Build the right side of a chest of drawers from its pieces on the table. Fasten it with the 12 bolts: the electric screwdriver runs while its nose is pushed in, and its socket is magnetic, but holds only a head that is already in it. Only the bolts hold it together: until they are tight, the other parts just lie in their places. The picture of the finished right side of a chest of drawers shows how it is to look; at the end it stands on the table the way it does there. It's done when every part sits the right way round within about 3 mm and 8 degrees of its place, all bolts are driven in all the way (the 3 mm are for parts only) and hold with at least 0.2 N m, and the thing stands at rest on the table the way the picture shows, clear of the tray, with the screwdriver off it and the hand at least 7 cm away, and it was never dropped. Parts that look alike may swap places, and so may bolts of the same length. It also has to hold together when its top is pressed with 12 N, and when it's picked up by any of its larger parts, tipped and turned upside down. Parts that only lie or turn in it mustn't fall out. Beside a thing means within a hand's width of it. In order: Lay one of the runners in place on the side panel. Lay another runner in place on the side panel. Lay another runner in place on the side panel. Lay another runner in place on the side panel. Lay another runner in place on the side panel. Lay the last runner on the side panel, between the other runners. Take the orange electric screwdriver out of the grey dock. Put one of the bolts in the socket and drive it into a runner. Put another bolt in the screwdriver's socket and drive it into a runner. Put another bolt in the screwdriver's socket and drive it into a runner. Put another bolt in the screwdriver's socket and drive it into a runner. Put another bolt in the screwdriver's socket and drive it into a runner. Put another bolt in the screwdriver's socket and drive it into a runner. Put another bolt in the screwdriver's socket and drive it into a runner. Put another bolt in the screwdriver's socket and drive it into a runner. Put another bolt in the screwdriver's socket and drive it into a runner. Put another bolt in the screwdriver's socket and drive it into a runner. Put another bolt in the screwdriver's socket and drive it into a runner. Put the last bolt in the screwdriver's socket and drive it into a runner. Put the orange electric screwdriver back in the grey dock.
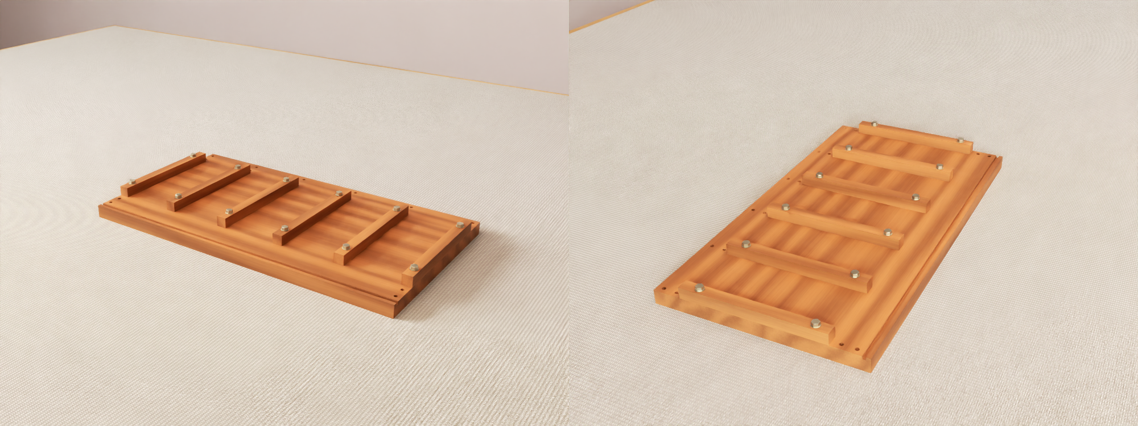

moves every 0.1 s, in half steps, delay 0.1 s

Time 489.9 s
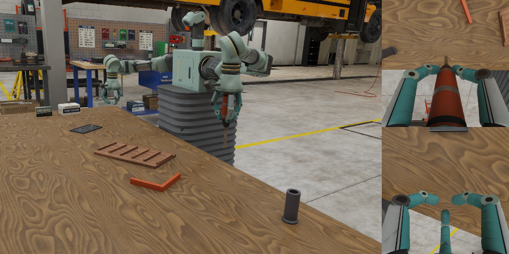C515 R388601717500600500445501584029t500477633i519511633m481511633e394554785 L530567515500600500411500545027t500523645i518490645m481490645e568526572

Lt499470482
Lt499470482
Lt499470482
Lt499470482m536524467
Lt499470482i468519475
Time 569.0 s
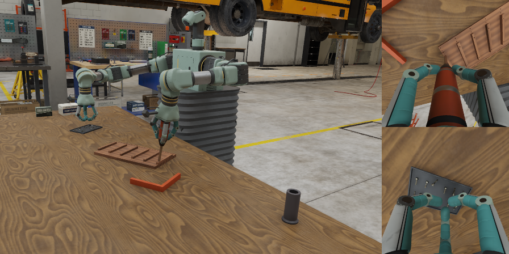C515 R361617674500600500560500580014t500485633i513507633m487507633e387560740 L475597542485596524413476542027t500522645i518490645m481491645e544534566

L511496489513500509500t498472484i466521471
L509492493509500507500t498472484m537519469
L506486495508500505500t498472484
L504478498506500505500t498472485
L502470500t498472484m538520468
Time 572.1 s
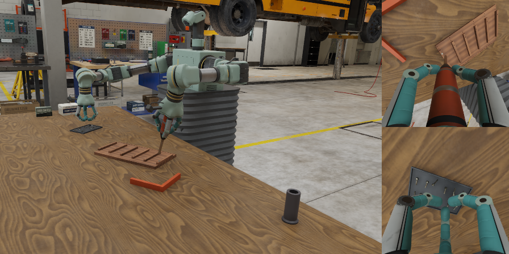C515 R361617674500600500560500580014t500485633i513507633m487507633e387560740 L476589540478592533414466539027t500522645i518490645m482490645e544533566

Lt498472484
Lt498472485
Lt498472484m538519468
Lt498472484
Lt498472484m538519469
Lt498472484
Lt498472484
Lt498472485
Lt498472485
Lt498472485
Lt498472484
Lt498472484
Lt498472484
Lt498472484
Lt498472484
Lt498472484
Lt498472484
Lt498472484
Lt498472484
Lt498472484
Lt498472484
Lt498472484
Lt498472484
Lt498472484
Lt498472484
Lt498472484
Lt498472484
Lt498472484
Lt498472484
Lt498472484
Lt498472484
Lt498472484
Lt498472484
Lt498472484
Lt498472484
Lt498472484
Lt498472484
Lt498472484
Lt498472484
Lt498472484
Lt498472484
Lt498472484
Lt498472484
Lt498472484
Lt498472484
Lt498472484
Lt498472484
Lt498472484
Lt498472484
Lt498472484
Lt498472484
Lt498472484
Lt498472484
Lt498472484
Lt498472484
Lt498472484
Lt498472484
Lt498472484
Lt498472484
Lt498472484
Lt498472484
Lt498472484
Lt498472484
Lt498472484
Lt498472484
Lt498472484
Lt498472484
Lt498472484
Lt498472484
Lt498472484
Lt498472484
Lt498472484
Lt498472484
Lt498472484
Lt498472484
Lt498472484
Lt498472484
Lt498472484
Lt498472484
Lt498472484
Lt498472484
Lt498472484
Lt498472484
Lt498472484
Lt498472484
Lt498472484
Lt498472484
Lt498472484
Lt498472484
Lt498472484
Lt498472484
Lt498472484
Lt498472484
Lt498472484
Lt498472484
Lt498472484
Lt498472484i465520471
Lt498472484
Lt498472484m538518469
Lt498472484
Lt498472484
Lt498472484
Lt498472484
Lt498472484
Lt498472484
Lt498472484
Lt498472484
Lt498472484
Lt498472484
Lt498472484
Lt498472484
Lt498472484
Lt498472484
Lt498472484
Lt498472484
Lt498472484
Lt498472484
Lt498472484
Lt498472484
Lt498472484
Lt498472484
Lt498472484
Lt498472484
Lt498472484
Lt498472484
Lt498472484
Lt498472484
Lt498472484
Lt498472484
Lt498472484m538518470
Lt498472484
Lt498472484
Lt498472484m538519469
Lt498472484
Lt498472484
Lt498472484
Lt498472484
Lt498472484
Lt498472484
Lt498472484
Lt498472484
Lt498472484
Lt498472484
Lt498472484
Lt498472484
Lt498472484
Lt498472484
Lt498472484
Lt498472484
Lt498472484
Lt498472484
Lt498472484
Lt498472484
Lt498472484
Lt498472484
Lt498472484
Lt498472484
Lt498472484m538518469
Lt498472484
Lt498472484
Lt498472484
Lt498472484
Lt498472484
Lt498472484
Lt498472484
Lt498472484
Lt498472484
Lt498472484
Lt498472484
Lt498472484
Lt498472484
Lt498472484
Lt498472484
Lt498472484
Lt498472484
Lt498472484
Lt498472484
Lt498472484
Lt498472484
Lt498472484
Lt498472484
Lt498472484
Lt498472484
Lt498472484
Lt498472484
Lt498472484
Lt498472484
Lt498472484
Lt498472484
Lt498472484
Lt498472484
Lt498472484
R502502502 Lt498472484
R502510502 Lt498472484
R502528502 Lt498472484
R500544502500498500500 Lt498472484
R502548502 Lt498472484
R502544502 Lt498472484
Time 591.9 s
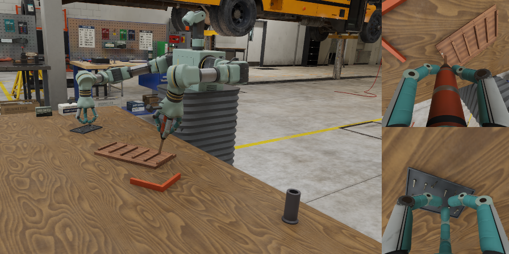C515 R361622673500600500560500580014t500485633i513507633m487507633e388562740 L476589540478592532414466539027t500522645i518490645m482490645e544533566

R502532502 Lt498472484
R502524502 Lt498472484
R502514502 Lt498472484
R502510502 Lt498472484
Lt498472484
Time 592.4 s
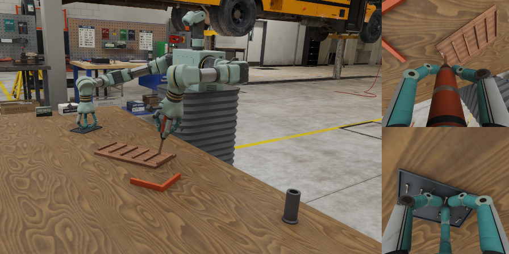C515 R362628673500600500559500581013t500485633i512507633m487507633e389566739 L476589540478592533414466539027t500522645i518490645m482490645e544533566

Lt498472484
Lt498472484
Rt500501500i499500500m501500500 Lt498472484
Rt500503499i497498498m503498498 Lt498472484
R502504504t500505497i494496496m506497496 Lt498472484
Ri493496496m507496496 Lt498472484
Rt500503498 Lt498472484
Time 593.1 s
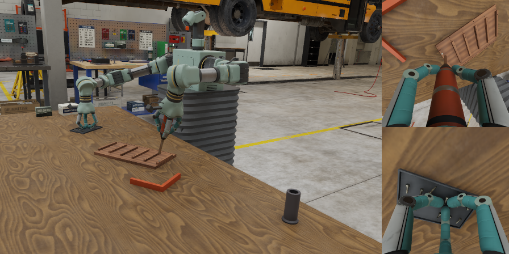C515 R361628673500600500559500581007t500488631i510506631m490506631e389566739 L476589540478592533414466539027t500522645i518490645m482490645e544533566

Rt500502500 Lt498472484
Rt500500502i499500501m500500501 Lt498472484
Ri499500500 Lt498472484
Rt500500501m501500500 Lt498472484
Rt500501501i498499500m502499500 Lt498472484
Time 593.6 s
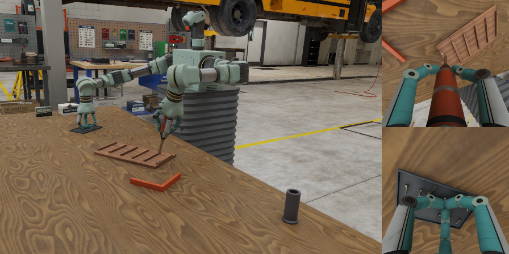C515 R362628673500600500559500581001t500491630i507504630m492504630e389567739 L476589540478592532414466539027t500522645i518490645m482490645e544533566

Rt500501500 Lt498472484
Ri498499499 Lt498472484
Rt500502500i497499499m502499499 Lt498472484
Lt498472484
Lt498472484
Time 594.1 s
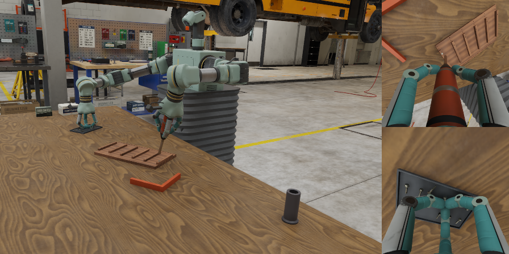C515 R362628673500600500559500581001t500491631i507504631m493504631e389567739 L476589540478592532414466539027t500522645i518490645m482490645e544533566

Ri497498498 Lt498472484
Rt500502499 Lt498472484
Rm503498499 Lt498472484
Lt498472484
Lt498472484
Lt498472484
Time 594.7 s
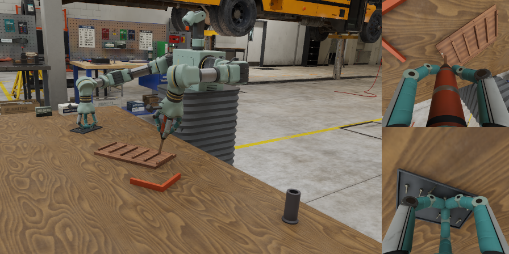C515 R362628673500600500559500581001t500491631i507504631m493504631e389566739 L476589540478592533414466539027t500522645i518490645m482490645e544533566

Lt498472484
Lt498472484
Rm502499499 Lt498472484
Lt498472484
Lt498472484
Lt498472484
Lt498472484
Lt498472484
Lt498472484
Lt498472484
Lt498472484
Rm502500500 Lt498472484
Lt498472484
Lt498472484
Rt500503498i496498497 L499494506t498472484
R502498504 L497494510500502500500t498472484
R502490504 L490494527t498472484
R502476504i496497497 L478492550502504502500t498472484
R506458503496492500500t500502499i497498498m503498498 L465492579503506506500t498472484
R514442501494482497500t500502499 L455490604505508508500t498472484
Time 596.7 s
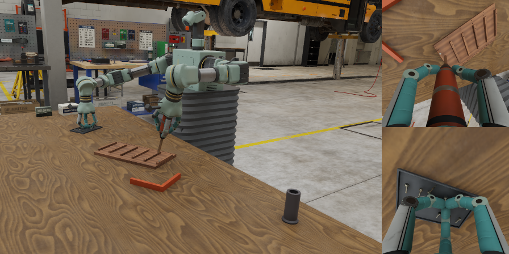C515 R362627674500600501559500581000t500492631i507504631m493505631e389566739 L475589543479592533415466540027t500522645i518490645m482490645e544533566

R530442503486458495500 L449490620505510510500t498472483
R548454504479432492500 L445488628505512510500t498472483
R562472503471408491500 L440488631507512511500t498472484
R572486504462394493500 L438486631507510511500t498472484
R578494505458386496500 L438488631507510511500t498472484e466502497
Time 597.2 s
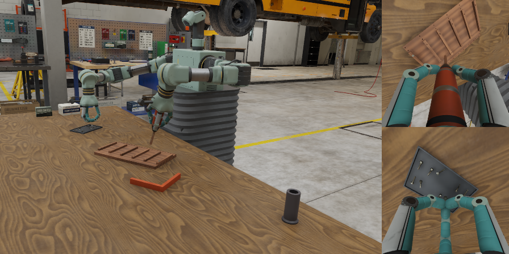C515 R366619673503600494539505592000t500492631i507504631m493504631e387562746 L466589562476590537419460544027t500522645i518490645m482490645e546535566

R580498505454384500500 L439488629507510511500t498472484
R582498503449384508500 L438490631507510511500t498472484
R582498503447386511500e517536562 L438488631507510511500t498472484
R582498503442388517500i497497498 L439490629505510510500t498472484
R580498503440392521500 L439488629505510510500t498472484
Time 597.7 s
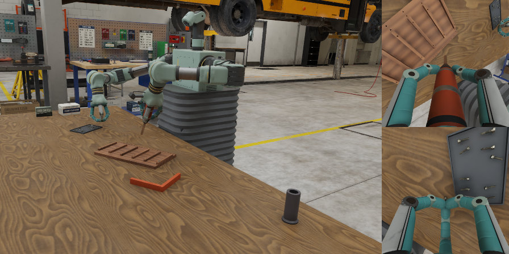C515 R382618673517595473465531588000t500492631i507504631m493504631e389567759 L454587587473586543425453547027t500522645i518490645m482490645e539536565

R580498503437394527500 L441488627505510510500t498472484e426506502
R580498503435398530500t500503498 L441488627507510513500t498472484
R576498503437406533500 L443490628507510513500t498472484
R568498504441418531500 L443492628507510513500t498472484
R552498503454440524500 L441490629505510512500t498472484m538519469
